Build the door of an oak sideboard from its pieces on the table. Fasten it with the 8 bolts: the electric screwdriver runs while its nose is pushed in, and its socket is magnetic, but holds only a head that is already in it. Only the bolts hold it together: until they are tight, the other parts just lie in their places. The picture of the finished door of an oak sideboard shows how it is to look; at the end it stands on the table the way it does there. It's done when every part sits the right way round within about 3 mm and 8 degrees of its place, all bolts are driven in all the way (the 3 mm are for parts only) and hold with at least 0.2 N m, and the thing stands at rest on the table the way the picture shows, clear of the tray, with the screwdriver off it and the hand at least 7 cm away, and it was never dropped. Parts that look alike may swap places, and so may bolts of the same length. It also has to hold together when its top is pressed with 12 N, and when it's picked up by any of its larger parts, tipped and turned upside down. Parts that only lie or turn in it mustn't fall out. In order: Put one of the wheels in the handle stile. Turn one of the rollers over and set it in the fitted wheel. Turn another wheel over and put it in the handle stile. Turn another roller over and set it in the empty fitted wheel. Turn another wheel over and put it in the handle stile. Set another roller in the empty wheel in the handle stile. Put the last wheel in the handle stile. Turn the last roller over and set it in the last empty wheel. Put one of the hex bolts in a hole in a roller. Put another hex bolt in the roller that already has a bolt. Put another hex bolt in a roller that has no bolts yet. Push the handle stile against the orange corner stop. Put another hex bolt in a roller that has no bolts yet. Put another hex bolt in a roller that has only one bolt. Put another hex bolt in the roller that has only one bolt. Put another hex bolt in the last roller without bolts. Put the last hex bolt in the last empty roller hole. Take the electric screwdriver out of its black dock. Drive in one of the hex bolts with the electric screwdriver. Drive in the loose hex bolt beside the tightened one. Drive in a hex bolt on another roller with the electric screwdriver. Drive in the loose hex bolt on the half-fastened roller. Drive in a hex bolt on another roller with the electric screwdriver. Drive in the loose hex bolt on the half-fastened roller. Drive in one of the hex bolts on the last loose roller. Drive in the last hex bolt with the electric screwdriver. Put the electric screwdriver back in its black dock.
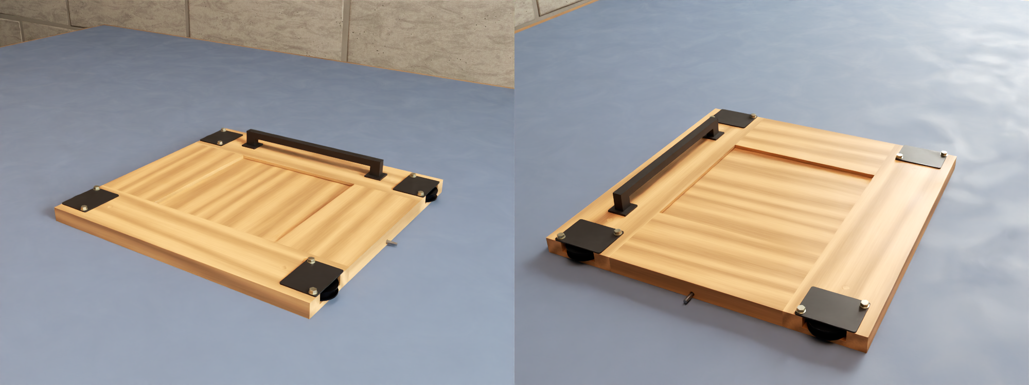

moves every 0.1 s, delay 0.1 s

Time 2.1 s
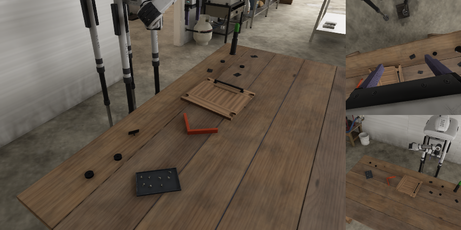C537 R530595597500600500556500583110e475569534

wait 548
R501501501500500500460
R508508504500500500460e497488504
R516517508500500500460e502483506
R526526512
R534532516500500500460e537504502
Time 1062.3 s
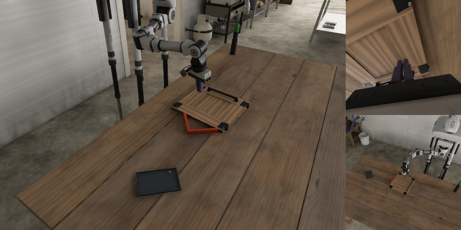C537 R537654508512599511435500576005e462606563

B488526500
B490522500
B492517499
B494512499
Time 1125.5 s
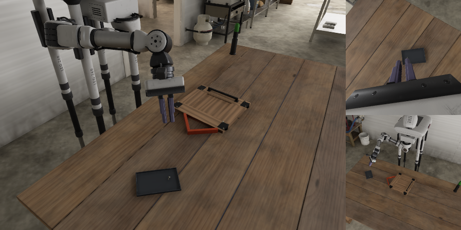C537 R498612387509585448402499481011e407564447

R501550501481519498500
R501551501482513499500
R502553500482510500500e524521485
R501552500483508501500
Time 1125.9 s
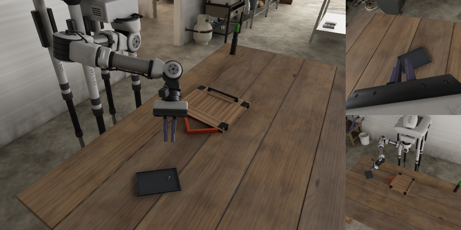C537 R498634387495568427400500507011e412572441

R500549500484507502500e529527485
R499542500487507502500
R500536500489506502500
R500527500492504501500
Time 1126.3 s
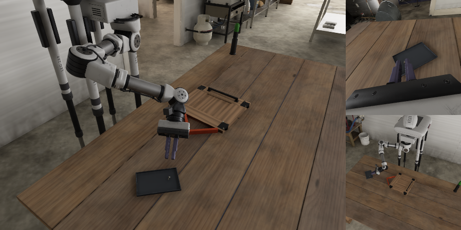C537 R498653387485551415401500517011e424583435

R500517500494502501500
R500508500
hold
hold
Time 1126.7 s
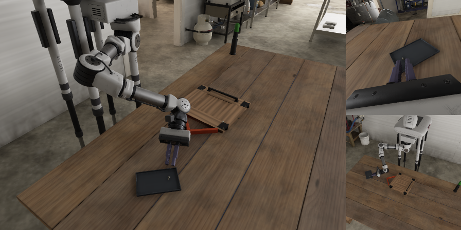C537 R498659387482545412402500520011e429590433

hold
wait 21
R500500499
R500502495
R499504490
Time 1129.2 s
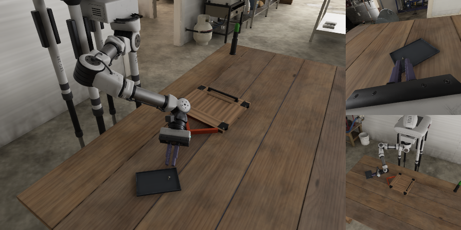C537 R498659386482545412402500520011e429590433

R498506487
R498506485
R499507486500499500500
R499508487
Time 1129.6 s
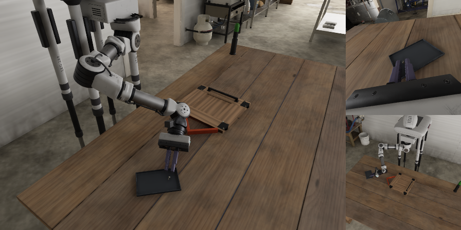C537 R498662380483545412402500519011e429592433

R499508491500499500500
R499506496
R500504500
hold
